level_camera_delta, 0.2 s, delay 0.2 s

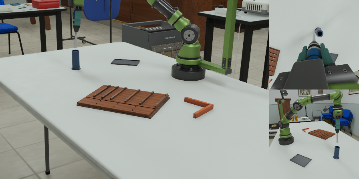R -282 344 1974, -9 100 2, -23 -4 97, 38. Camera 598, 1 33 94, 100 -2 0

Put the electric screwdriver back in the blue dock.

R495496529501500501462
